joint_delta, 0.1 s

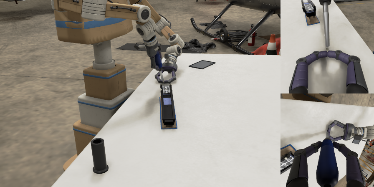R joints 88 26 -100 95 -52 10 60, 395 -65 124, -5 50 -86, -15 85 51, 26, tips 0 -22 146, 0 21 146. L joints 32 23 -58 76 -39 3 114, 385 0 5, 16 -85 -50, -98 -18 0, 0, tips 0 6 129, 0 -5 130. Torso joints 499. Base. Camera 1106 -1340 558, -51 78 -37, 85 52 -6

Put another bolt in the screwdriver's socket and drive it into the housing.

R498499500501501496501485t500516494i500477490 Lt500499500i500504497 B500500500
